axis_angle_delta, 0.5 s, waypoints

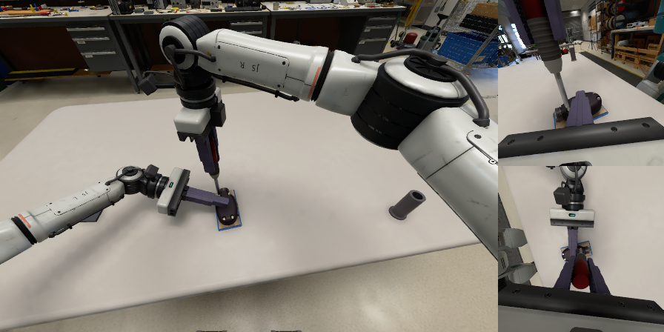R 478 92 193, 0 0 -100, 98 -18 0, 29. L 446 72 57, -8 -95 -31, -100 9 0, 0. Base. Head 0 47. Camera 149 0 534, 68 0 -73, 0 -100 0

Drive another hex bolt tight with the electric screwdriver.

right position: 0.0 0.0 -0.5; gripper: 0.0
left position: 0.0 0.0 -0.3; rotation: 0.97 0.20 0.12 0.4; gripper: 0.0
base: 0.0 0.0 0.0
